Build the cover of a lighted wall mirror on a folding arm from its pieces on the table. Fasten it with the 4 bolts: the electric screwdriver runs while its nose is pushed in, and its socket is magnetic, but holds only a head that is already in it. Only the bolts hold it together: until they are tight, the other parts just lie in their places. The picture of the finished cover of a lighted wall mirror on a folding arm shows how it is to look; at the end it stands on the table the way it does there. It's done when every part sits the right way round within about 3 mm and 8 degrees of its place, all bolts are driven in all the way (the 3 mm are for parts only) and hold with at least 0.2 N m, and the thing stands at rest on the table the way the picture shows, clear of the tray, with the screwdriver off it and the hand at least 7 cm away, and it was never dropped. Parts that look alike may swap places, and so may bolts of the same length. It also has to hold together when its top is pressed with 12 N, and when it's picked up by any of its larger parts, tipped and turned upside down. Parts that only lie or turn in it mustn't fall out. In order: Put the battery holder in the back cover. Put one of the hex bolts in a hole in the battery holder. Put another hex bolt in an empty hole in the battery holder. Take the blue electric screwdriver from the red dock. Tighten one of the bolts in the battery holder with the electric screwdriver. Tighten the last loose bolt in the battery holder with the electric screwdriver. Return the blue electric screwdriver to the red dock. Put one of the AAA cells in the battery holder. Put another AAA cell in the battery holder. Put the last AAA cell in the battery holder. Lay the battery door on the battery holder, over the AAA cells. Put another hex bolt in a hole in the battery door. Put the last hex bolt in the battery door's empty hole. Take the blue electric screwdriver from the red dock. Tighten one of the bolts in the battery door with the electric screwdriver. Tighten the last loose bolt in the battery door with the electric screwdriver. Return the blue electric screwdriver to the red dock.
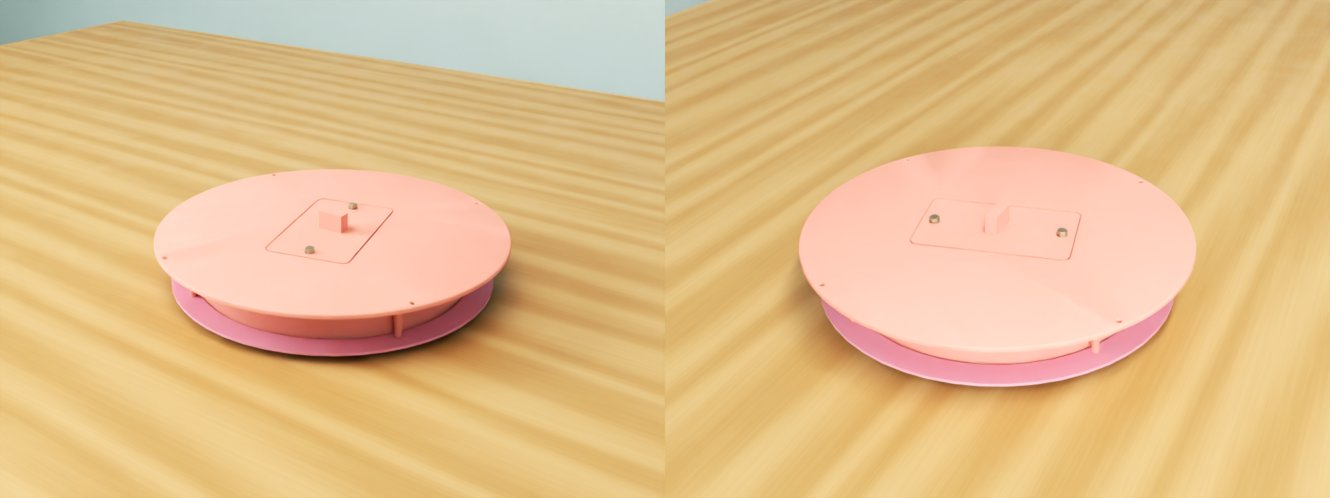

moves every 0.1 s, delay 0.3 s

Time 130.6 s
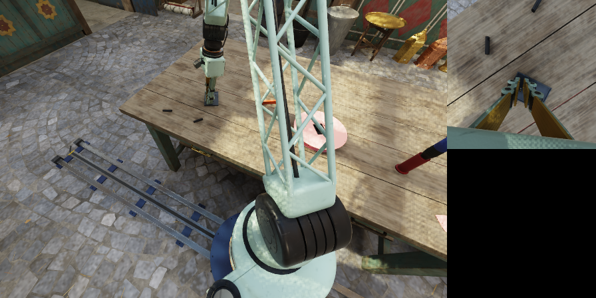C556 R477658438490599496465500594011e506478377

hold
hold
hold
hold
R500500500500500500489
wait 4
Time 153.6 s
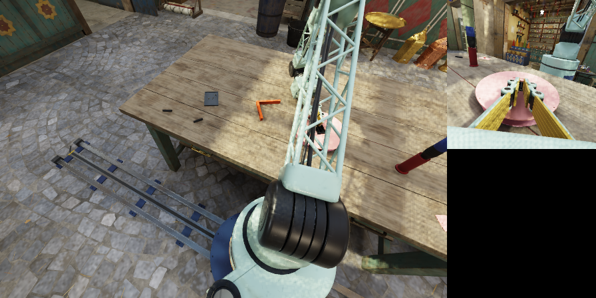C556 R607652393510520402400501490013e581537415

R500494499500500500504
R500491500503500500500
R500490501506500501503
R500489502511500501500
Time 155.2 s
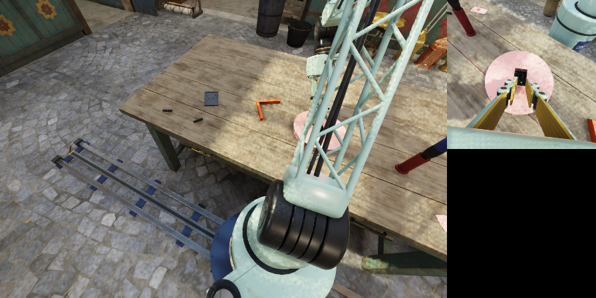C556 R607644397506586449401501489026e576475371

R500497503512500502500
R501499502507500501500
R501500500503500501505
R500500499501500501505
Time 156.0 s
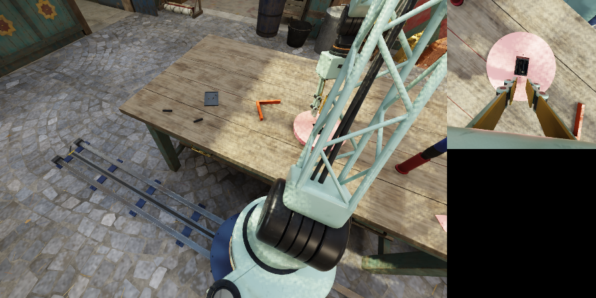C556 R606642399502598480401500489031e576463355

hold
hold
hold
hold
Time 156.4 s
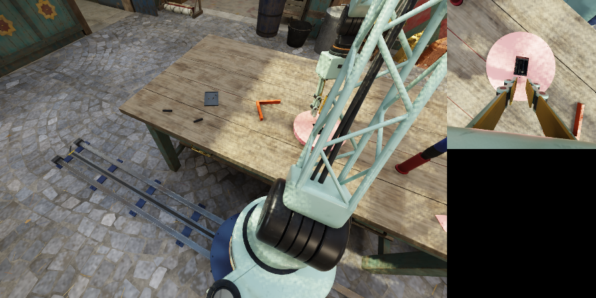C556 R606642399502598480401500489028e576463354

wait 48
R496499502500501500500
R491497503
R483495506500501500500
R475493508500501500500
R465492511501502500500
R458491513501503500500
R454491515501503501500
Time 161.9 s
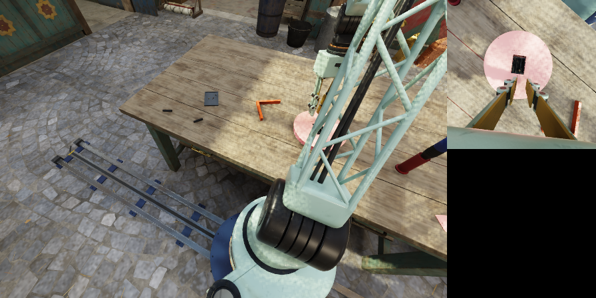C556 R600640401502598480400500491028e572462355

R453492517501503502500
R452492517501503502500
R451493517501503502500
R449495516501503502500
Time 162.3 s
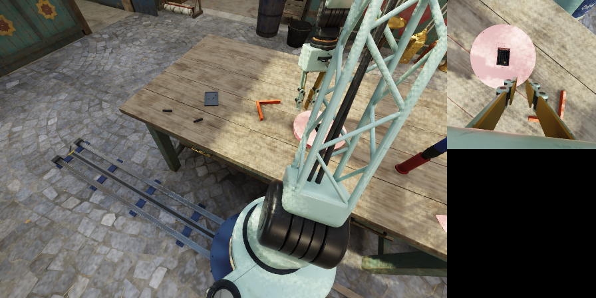C556 R581637407502598482400501495028e560460355

R449498516501504502500
R449501517501504502500
R450502518502503502500
R451502518502503503500
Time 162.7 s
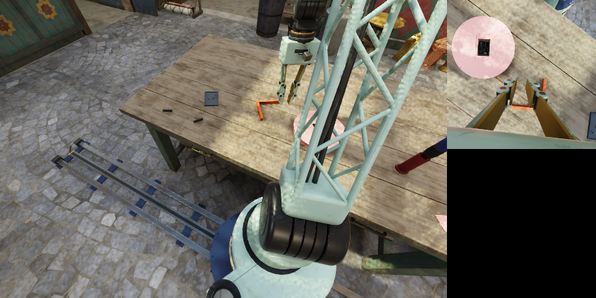C556 R563634413502598482400502498028e549459356

R451502516502503503500
R451505516501503502500
R450507517501503502500
R451509518502503502500
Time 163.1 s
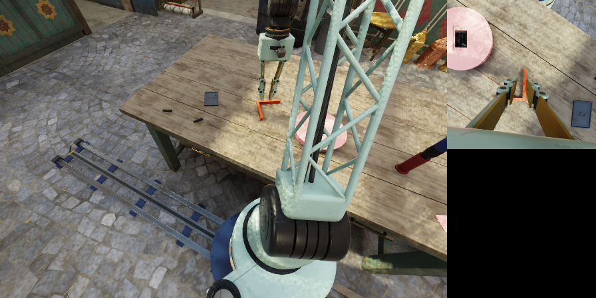C556 R540635420501599484400502503028e538461359

R453508517502503502500
R451508517502504502500
R450510518
R449512517502503502500
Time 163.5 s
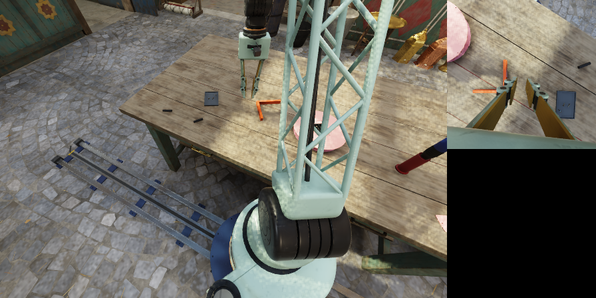C556 R520638427501599485400502507028e527465365

R450514517502503502500
R451516517502504502500
R452516517502503502500
R457518515502503502500
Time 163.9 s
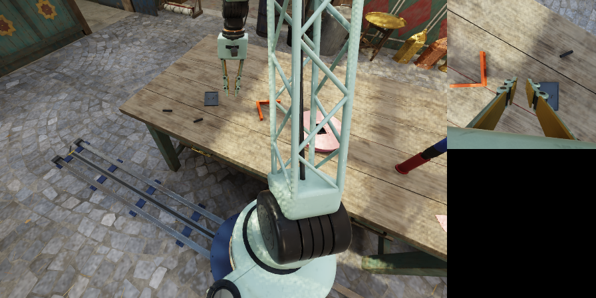C556 R502642433501599486401503511028e515470370

R463519513
R472518510502502503500
R480514507
R490509505502501502500
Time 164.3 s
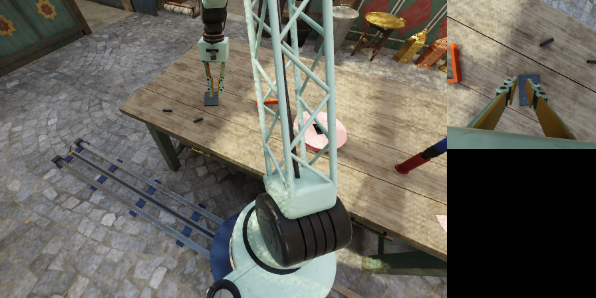C556 R481650440501599487401503516028e504478376

R496507504
R500504501
hold
hold
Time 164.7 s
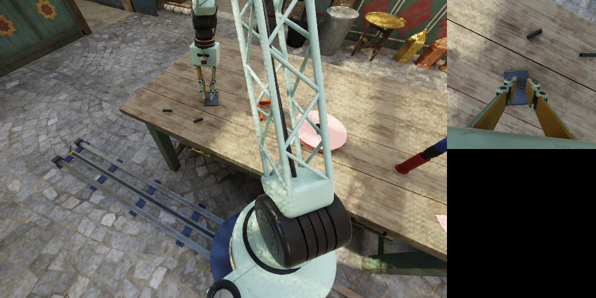C556 R476654442499599488401501517028e501481379

R500500501
hold
hold
hold
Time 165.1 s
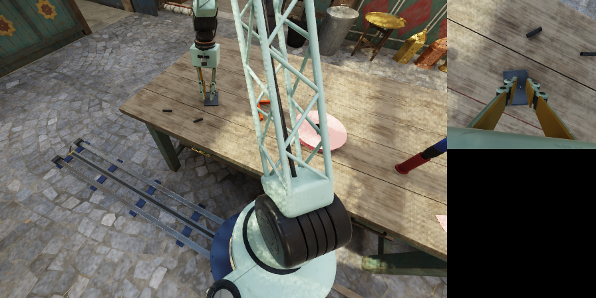C556 R476655442498599489401500517028e501481379

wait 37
R500500500500500500503
R500500500500500500503
R500501500500500500493
hold
R501502499500500500488
hold
R500502500500500500496
